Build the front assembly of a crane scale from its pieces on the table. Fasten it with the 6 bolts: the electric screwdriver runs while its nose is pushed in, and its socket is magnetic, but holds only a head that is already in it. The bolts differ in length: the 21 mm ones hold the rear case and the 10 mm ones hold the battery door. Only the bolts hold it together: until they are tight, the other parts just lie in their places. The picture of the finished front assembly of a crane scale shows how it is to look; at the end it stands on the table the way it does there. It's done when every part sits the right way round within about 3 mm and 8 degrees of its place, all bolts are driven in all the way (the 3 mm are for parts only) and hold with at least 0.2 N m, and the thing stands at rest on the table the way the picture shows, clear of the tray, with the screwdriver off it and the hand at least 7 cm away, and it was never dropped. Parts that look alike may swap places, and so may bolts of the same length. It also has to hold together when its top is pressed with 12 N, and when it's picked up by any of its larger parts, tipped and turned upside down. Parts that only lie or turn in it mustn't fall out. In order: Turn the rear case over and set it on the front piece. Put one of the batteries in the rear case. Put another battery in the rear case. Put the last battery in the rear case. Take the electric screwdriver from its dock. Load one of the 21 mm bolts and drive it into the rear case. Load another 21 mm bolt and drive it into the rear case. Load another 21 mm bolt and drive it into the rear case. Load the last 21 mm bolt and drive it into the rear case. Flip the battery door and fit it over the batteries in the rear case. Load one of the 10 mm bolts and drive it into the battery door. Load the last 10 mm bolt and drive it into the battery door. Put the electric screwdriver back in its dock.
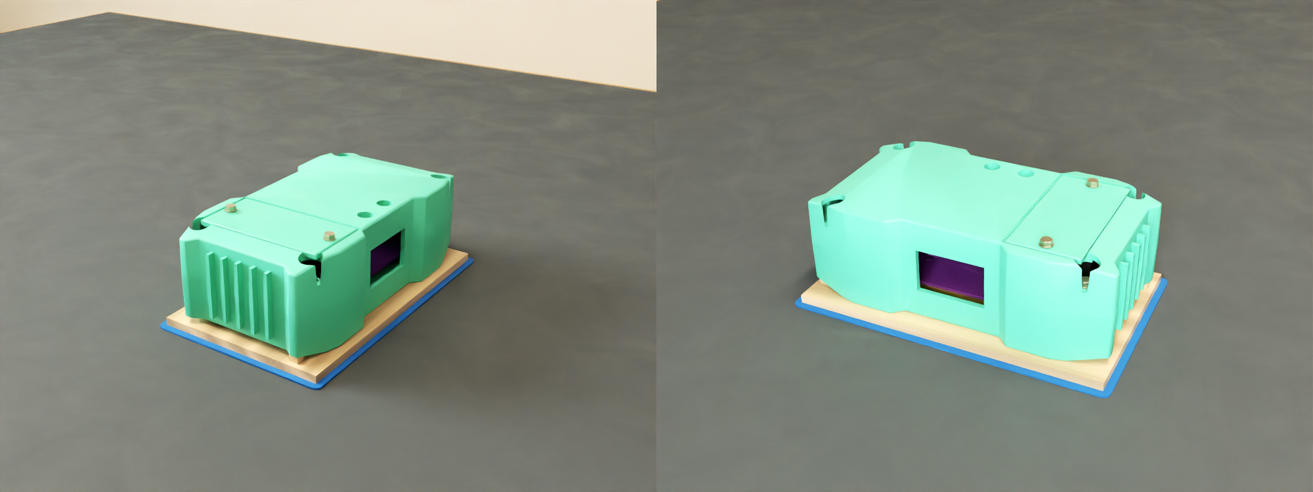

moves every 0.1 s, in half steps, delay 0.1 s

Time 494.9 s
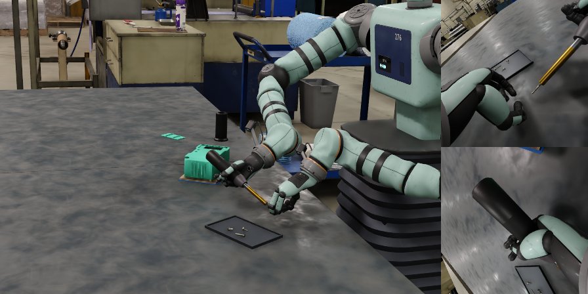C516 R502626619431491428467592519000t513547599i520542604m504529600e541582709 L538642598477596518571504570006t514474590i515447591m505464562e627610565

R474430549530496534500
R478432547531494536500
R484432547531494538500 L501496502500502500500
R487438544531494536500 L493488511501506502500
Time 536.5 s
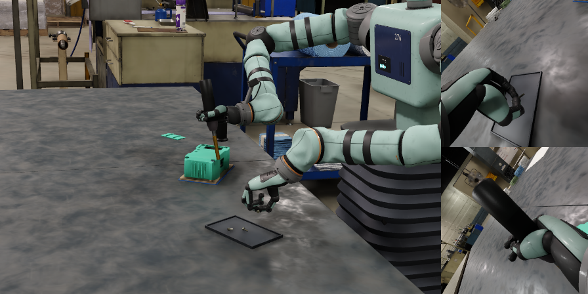C516 R489597646446492416419532549000t513548598i519541604m503528599e532558731 L525635580496599513599506491000t515465590i516455591m505463553e614577538

R494506494482504478500t498492504 L518496523500558500500
R494508494482502477500i499496499 L518496523500556500500
R495508491481502479500 L517494526501556497500
R497508490481502479500 L517496526499558498500
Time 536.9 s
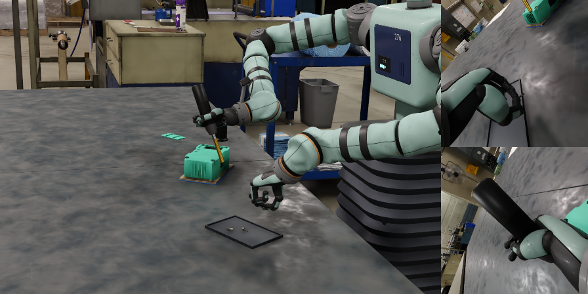C516 R487599644442490419427552545000t513548598i519541604m503528600e532559731 L529635585502599513586505450000t515465590i516455591m505463553e610570536

R498512492482502478500 L517498526500558500500
R497512490482504478500e499502490 L519500525501556497500
R496514489482504478500 L519504525499556498500
R496516487482502478500 L518510523500558500500
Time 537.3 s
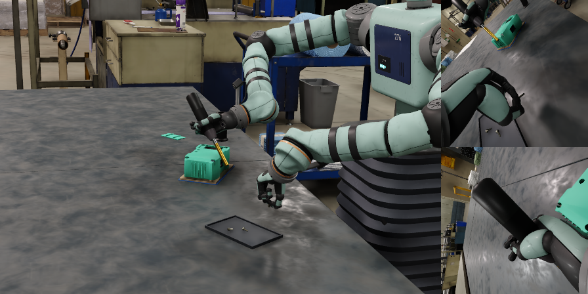C516 R486602641439487422438569537000t513547598i520542604m503528600e532561729 L533636590508599511557504418000t515465590i516455591m505463553e605572539

R498516486482502477500 L518516523500556500500
R500518487482502477500 L519520525497554499500
R503520489482502478500 L516522524497548499500
R503520489483502480500 L512522517500536500500
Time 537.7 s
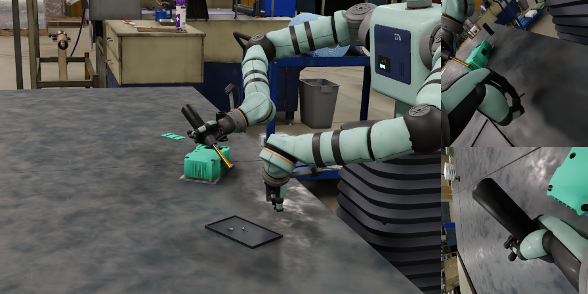C516 R485607638435487425452583527000t513547598i520542604m503528600e532563727 L537640595512599506518504402000t515465590i516455591m505463553e598576544

R502516487486502483500 L508520510500522500500
R503512491489502487500 L504516505
R503506497493502492500 L503510501
R502500499 L503504501498500501500
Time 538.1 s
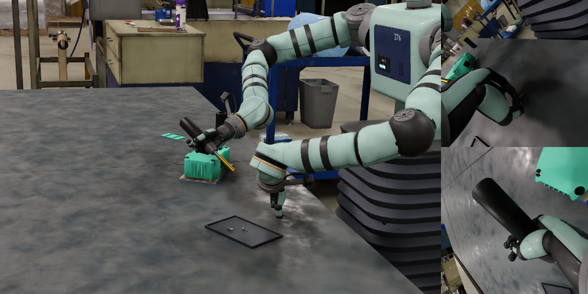C516 R485612635432486428463591517000t513547598i520542604m503528600e533567726 L538645597513599504499504400000t515465590i516455591m505463553e595579549

R503496501499500498500
R503496501
hold
hold
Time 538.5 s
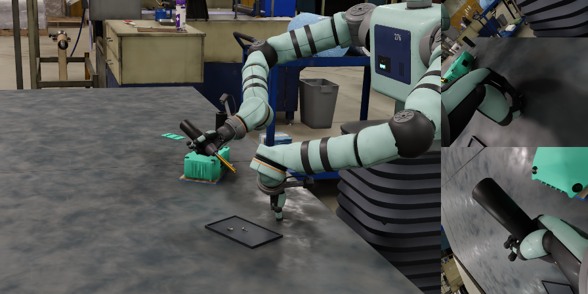C516 R485612635431486429465592516000t513547598i520542604m503528600e533567726 L538646597513599503499503400000t516465590i516455591m505463553e594579549

hold
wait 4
Rm502507504 Lt500496498i500504497
Lt500499499i500502499
Lt500501500i500499500
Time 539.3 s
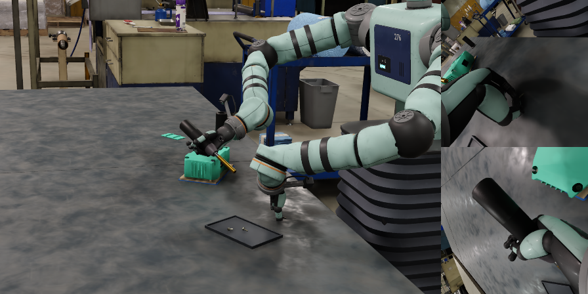C516 R485612635431486429465592516000t513547598i520542604m503528600e533567726 L538646597513599503499503400000t515465590i516455591m505463553e594579549

Lt500502500
Lt500502500i500497500
Lt500505500i500495500m500500502
Lt500506501i500495501m500500505
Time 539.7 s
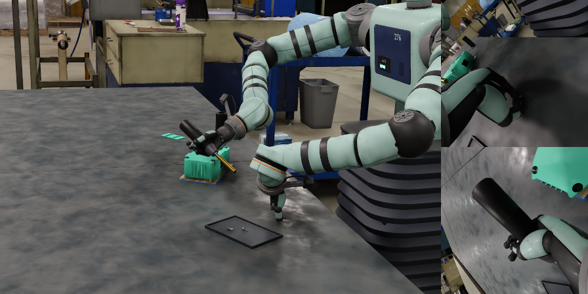C516 R485612635431486429465592516000t513547598i520542604m503528600e533567726 L538646597513599503499503400000t515467590i516453591m505463553e594579549

Li499496501m500502506
Lm500501506
Lm500500505
hold
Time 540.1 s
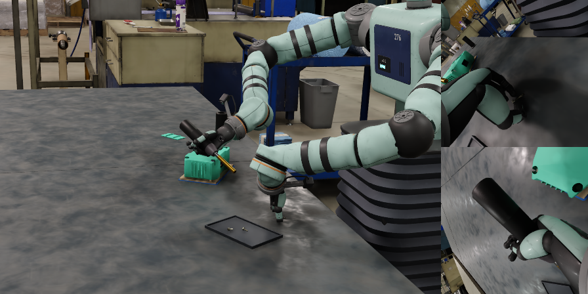C516 R485612635431486429465592516000t513547598i520542604m503528600e533567726 L538646597513599503499503400003t515472591i515449592m505464560e594579549

Rm502508505
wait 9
L503494501
L503490501t500501500i500499500
L503482501500494500500
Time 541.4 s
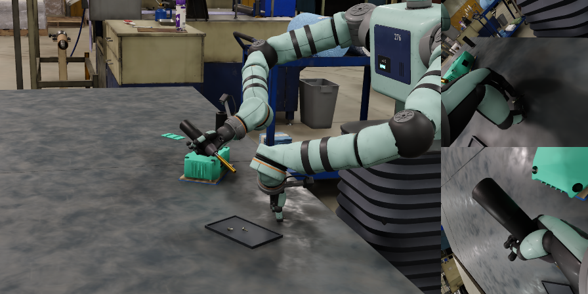C516 R485612635431486429465592516000t513547598i520542604m504528600e533567726 L538645597513599503499503400004t515473591i515448592m505463562e594579549

L503476501500486500500
L504478501500470500500
L506484500500452500500
L506486500500438500500
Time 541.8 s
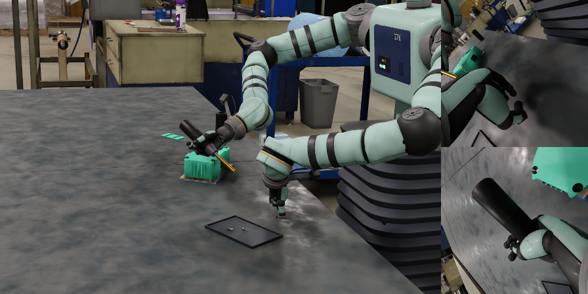C516 R485612635431486429465592516000t513547598i520542604m504528600e533567726 L538642597512599505517503401005t515473591i515447592m505463562e598577546

L506488500502430499500
L506492500502428499500
L508494499500426500500
L509496501500428500500
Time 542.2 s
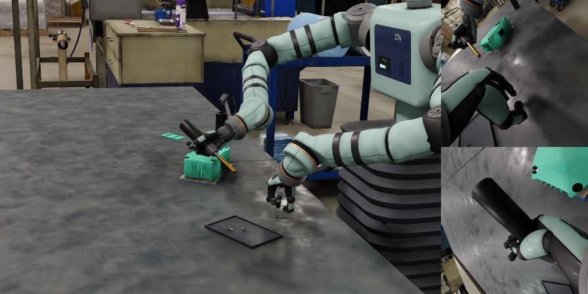C516 R485612635431486429465592516000t513547598i520542604m504528600e533567726 L539640597509599511565502424005t515473591i515447592m505463562e607574539

Ri498495498 L508498504503428501500
L507498502503428501500e549556514
L506498500503426501500
L506498498500424500500
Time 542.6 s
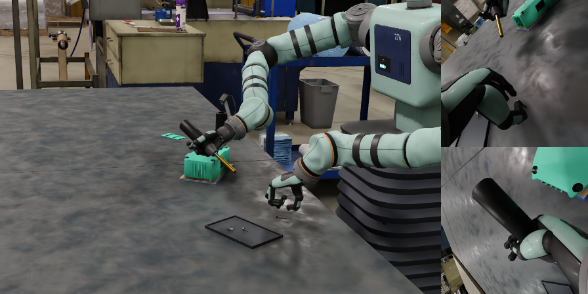C516 R485612635431486428465592516000t513547598i519541604m504528600e533567726 L541640598502599516595503468005t515473591i515447592m505463562e617579538

L506498500500424500500
L506498500501426502500
L506498500501426502500
L507498502500426500500
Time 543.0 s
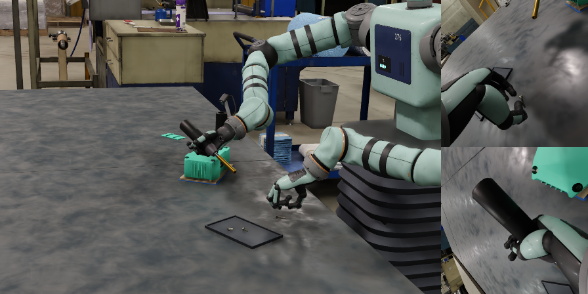C516 R485612635431486429465592516000t513547598i519541604m504528600e533567726 L541640597492598517597503524005t515473591i515447592m505463562e625595547

L508500504500426500500
R508502498 L509500503498426501500
R515510489499500498500 L509500501498426501500e498560616
R525520479499500496500 L507500502498426501500
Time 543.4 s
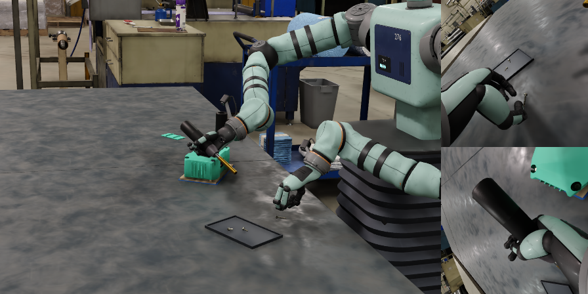C516 R486613634431486428465592516000t513547598i519541604m504528600e534568725 L542640597483598512569503572005t515473591i515447592m505463562e628611567

R531528471496500495500 L508502504498426501500
R536532467496500495500 L509504503498430501500e484522617
R538530469496498495500m501507504 L508502504498438501500
R530524475 L506500504498452501500
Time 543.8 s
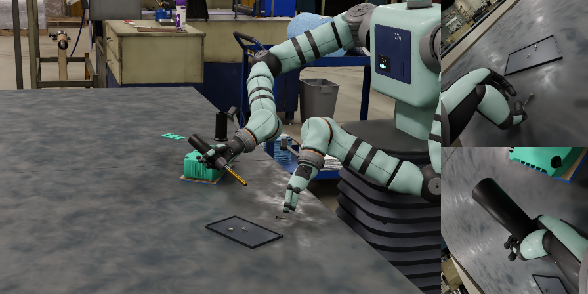C516 R492620628431486429468594513000t513547598i519541604m504528600e536574720 L543640597478598502522503597006t515473591i515447592m505463562e626619593

R522514482499500496500 L506502504499466498500
R513506489 L503500503499482498500
Rm501507504 L503498501
hold
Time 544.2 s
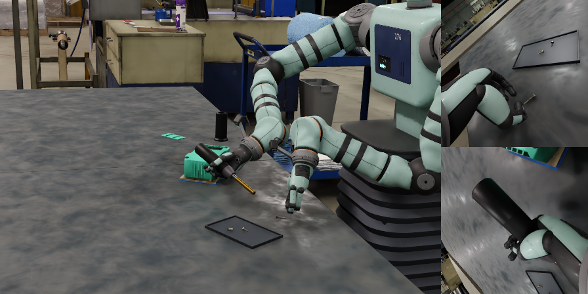C516 R496624624431487429470595511000t513547598i519541604m504528600e538578716 L543641598478598497501503600006t515473591i515447592m505463562e623619606

hold
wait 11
L498498501
L485504501
L477510499
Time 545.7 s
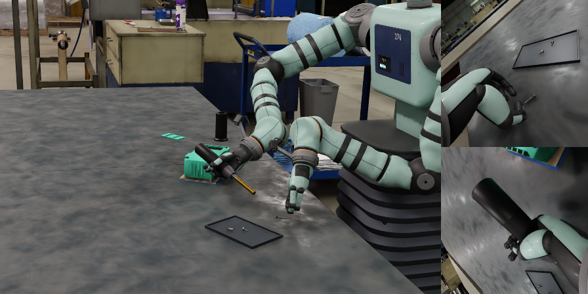C516 R496624624431487429470595511000t513547598i519541604m504528600e538578716 L543641598478598497501503600006t515473591i515447592m505463562e623619606

L479516501
L487518500e485498486
L496514501
L501510502
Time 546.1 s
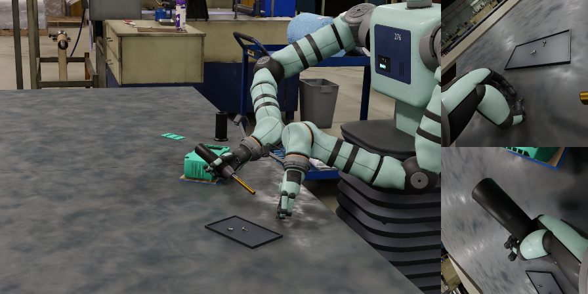C516 R496624624431487429470595511000t513547598i519541604m504528600e538578716 L539645597479598497501503600006t515473591i515447592m505463562e619618605

hold
Lt499501501
hold
hold
hold
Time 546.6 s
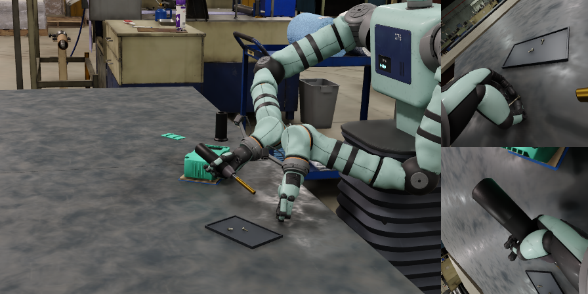C516 R496624625431487429470595511000t513547598i519541604m504528600e538578716 L538646598478598497501503600005t515473590i515447591m505463562e619618604

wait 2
Li500501500
Lt499500501
Lt500497500i501504499m500500499
L504502499498498501500t500495498i501506497m500500497
Lt500494498i501506497
L503500497500500500500t500494498m500500497
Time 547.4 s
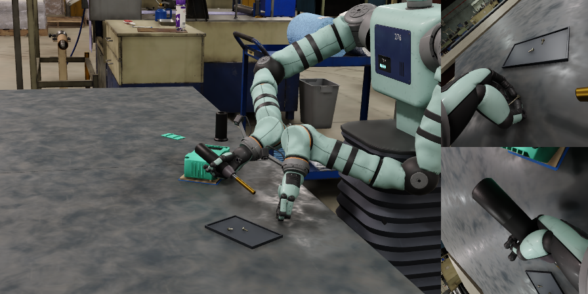C516 R496624625431487429470595511000t513547598i519541604m504528600e538578716 L539646598478598496500504600000t515470589i516452590m505463560e619618604

Li500502500m500500497
R502496499 L502498499t500497500i500502500
Lm500500497
Lt500499501i500501501
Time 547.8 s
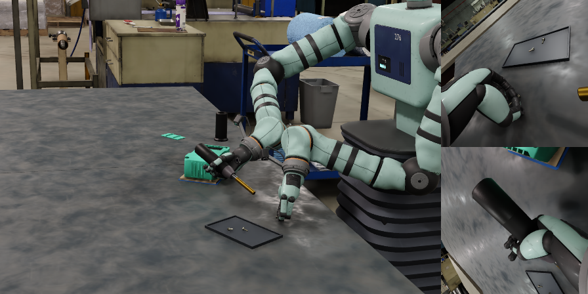C516 R496624624431487429470595511000t513547598i519541604m504528600e538578716 L539646598478598497501503600000t515466588i516454589m506463557e619618604

hold
hold
Li500502500m500500501
hold
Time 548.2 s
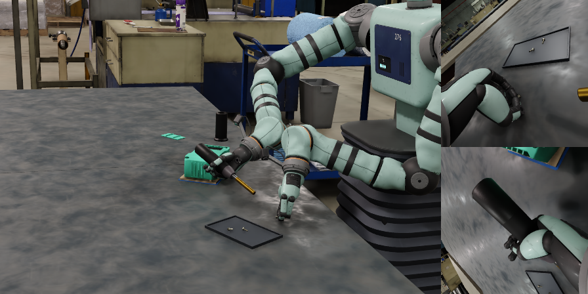C516 R496624624431487429470595511000t513547598i519541604m504528600e538578716 L539646598478598497501504600000t515466589i516455590m506463555e619618604

hold
Lm500500501
hold
hold
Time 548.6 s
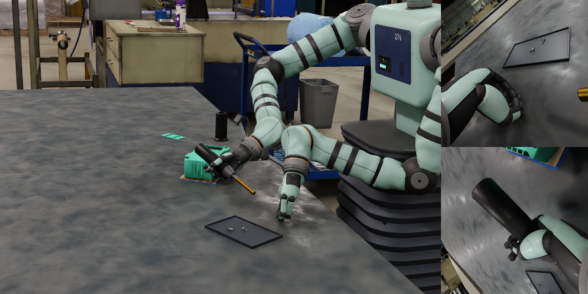C516 R496624624431487429470595511000t513547598i519541604m504528600e538578716 L539646598478598497501504600000t515466589i516455590m506463556e619618604

Ri499496499
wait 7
L502498499
L502490499
Ri499495498 L502484499500504500500t499498500
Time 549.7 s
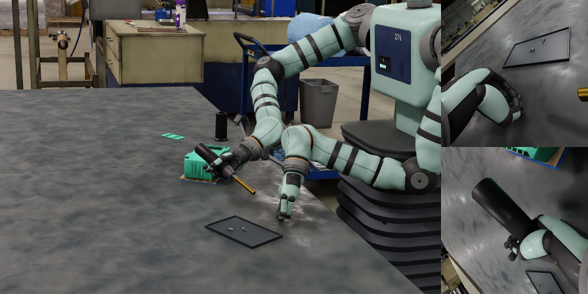C516 R496624624431487429470595511000t513547598i519542605m504528600e538578716 L539646598478598497501504600000t515466589i516455590m506463556e619618604

L502484499501514502500t500497499i501503499
L502490499501526502500t500496499i501504498
Rm501506504 L502494499501540504500t500496498m500500499e516498427
L502496499502548506500t500495498i500505497m500499498
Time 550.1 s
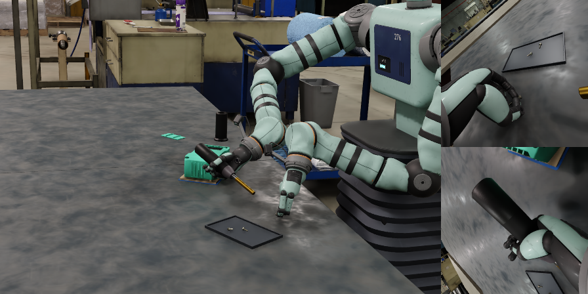C516 R496624625431487429470595511000t513547599i520541604m504529600e538578716 L538644598477597499511503599000t515466590i516455591m506463556e621619600

L501496497502552506500t501494497
L502498499503554503500t501494497i501506496m500499498e513476399
Rm501506503 L502498499503552503500m500500498
L502498499503548503500
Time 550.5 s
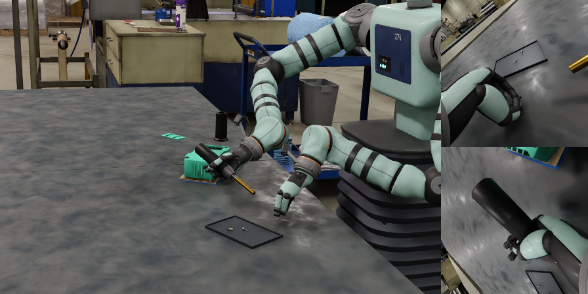C516 R496624624431487429470595511000t513547599i520541604m504529601e538578716 L538644598476597509548504588000t515466590i516455591m506462554e625616580

L502500499503538503500
L500502500503524503500
L501508502e496486476
L501510502t500496498i501504498
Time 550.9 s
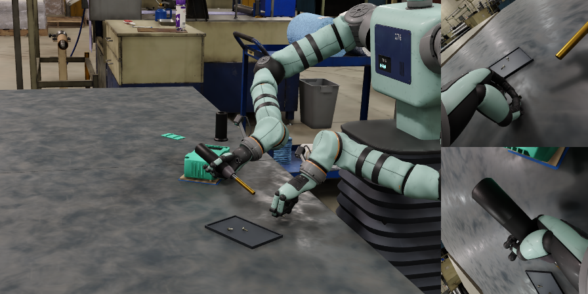C516 R496624624431487429470595511000t513547599i520541604m504528600e538578716 L538644598477596517570504571000t515466590i516455591m506462553e627610566

L502508499500502500500t500499500i500501500
R506500498 L502504499t500501500i500499500
R513508487497500499500 L500506500t500502500i500498500
R522518476496500495500m501507504 L500506500i500498500
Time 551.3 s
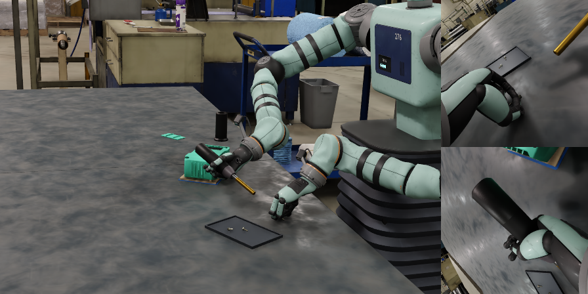C516 R496624624431487429470595511000t513547599i520541604m504528600e538578716 L538646598477596518571504570000t515466589i516455591m506462553e627609564

R529524472496500493500 Lt500502501
R532528469494500494500 Li500500501m500501509
R531524471494500496500t499494503 L501504502t500499501i500502500m500501508
R524518477497500497500 Lm500500504
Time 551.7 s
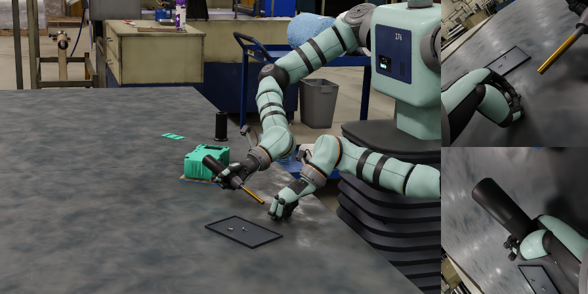C516 R502630618431486429474596507000t513547599i520541604m504529600e541584711 L538646598477596518571504570000t516467588i516454590m506463555e627609564

Lm500499499
R504500499501500497500 Lm500500498
Lm500500498
hold
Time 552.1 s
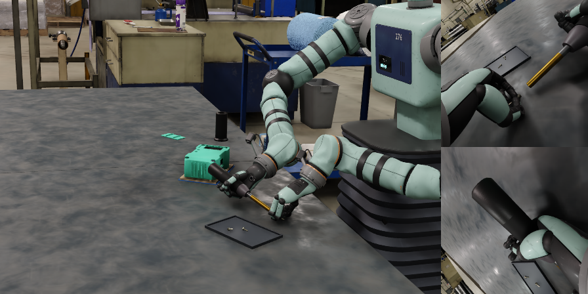C516 R505633615430486430475597505000t513547599i520541604m504529600e544586708 L538646598477596518571504570000t515466588i516454590m506463559e627609564

hold
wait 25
Lt499499501
hold
hold
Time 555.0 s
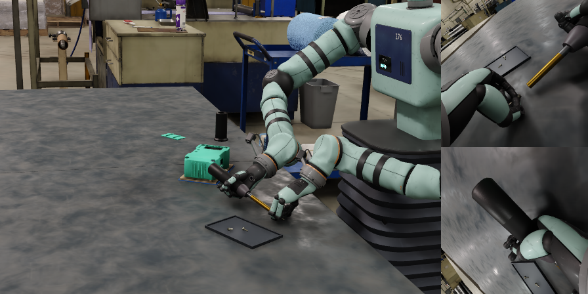C516 R505633615430486430475597505000t513547599i520541604m504529600e544586708 L538646598477596518571504570000t515466588i516454590m506463557e627609564

hold
Rm501507505
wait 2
R504500494m501506503
R509506489
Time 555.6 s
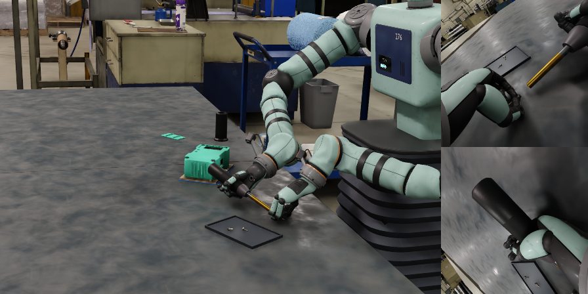C516 R505633615430486430475597505000t513547599i520541604m504529601e544586708 L538646598477596518571504570000t515466588i516454590m506463557e627609564

R511508488
R508506493
R505502496
hold
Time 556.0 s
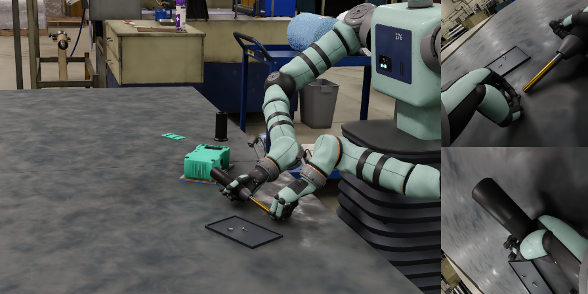C516 R506634613430486430475597506000t513547599i520541604m504529600e545587705 L538646598477596518571504570000t515466588i516454590m506463557e627609564

R504500499500500500500
hold
hold
hold
hold
hold
hold
hold
Lt500499501
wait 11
Rm501507505
hold
hold
Rm501506503
hold
hold
hold
hold
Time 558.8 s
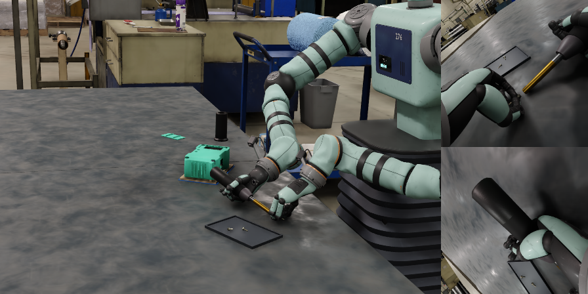C516 R506635613431487429475597507000t513546599i520541604m504529600e545587705 L538646598477596518571504570000t515466588i516454590m506463557e627609564

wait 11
Rt500494503
R506500498
R511500496
R513500494
R511500494
R507500496
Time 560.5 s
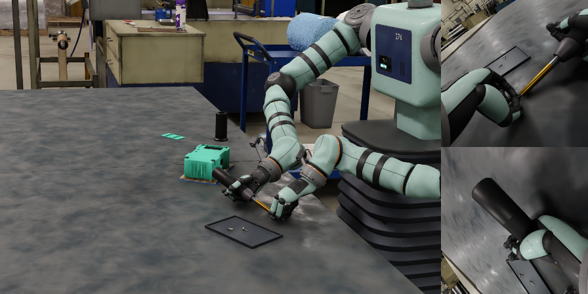C516 R508635612431487429475597507000t513546599i520541604m504529600e545587704 L538646598477596518571504570000t515466588i516454590m506463557e627609564

R507500496
R507500496
Rt499494503
R507500496
R509502495
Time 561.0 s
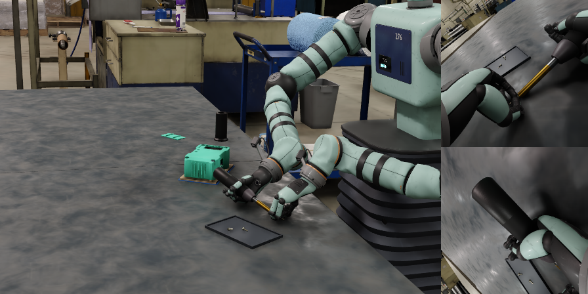C516 R508635611431487429475597507000t513546599i520541604m504529600e545588704 L538646598477596518571504570000t515466588i516454590m506463557e627609564

R510502492
R510500492
R510500492
R512500492
R512502492
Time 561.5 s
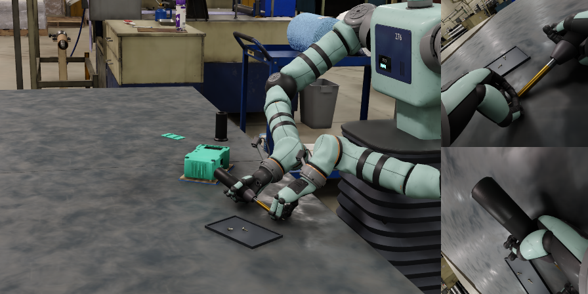C516 R509635611431487428475597507000t513546599i520541604m504529600e546588703 L538646598477596518571504570000t515466588i516454590m506463557e627609564

hold
R512502492
R512500492
R512500492i498495498
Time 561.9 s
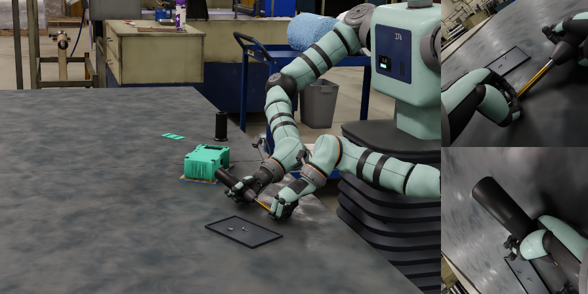C516 R509635610431487428475597507000t513546599i520541604m504529601e546588703 L538646598477596518571504570000t515466588i516454590m506463557e627609564

hold
hold
R510502492 Lt501499500i500503499m500500499
Lt501498500m500500498
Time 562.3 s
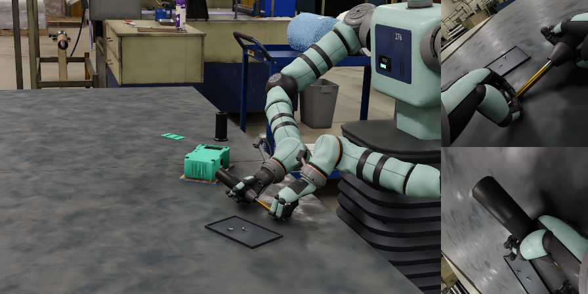C516 R510635610431487428475597507000t513546599i520541604m504529600e546588703 L538646598477596518571504570000t514466588i516454590m506463557e627609564

R510500492
Lt502497500i501504499m500500498
R510500492 Li501504498
Lm500499498
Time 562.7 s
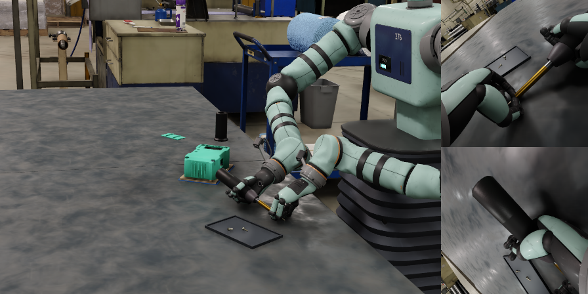C516 R510635610432487428475597507000t513546599i520541604m504529600e546588703 L538646598477596518571504570000t515466588i516454590m506463555e627609564

hold
hold
hold
Lm500500499
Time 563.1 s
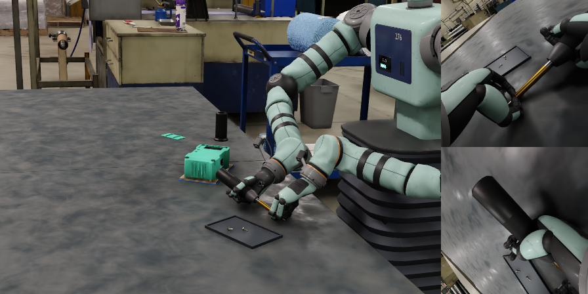C516 R510635609432487428475597507000t513546599i520541604m504529600e546588702 L538646597477596518571504570000t515465588i516455590m506462553e627609564

hold
hold
hold
R507500496
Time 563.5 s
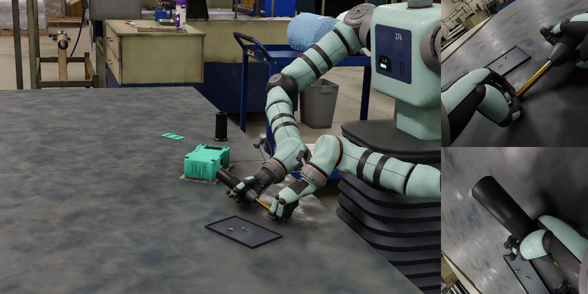C516 R510635609432487428475597507000t513546599i520541604m504529600e546588702 L538646597477596518571504570000t515465588i516455590m506462553e627609564

R506500498 Lt501497500
R504500499 Lt500499500i500502500
R503500501 Lt500501500i500499500
R503500501 L501502502
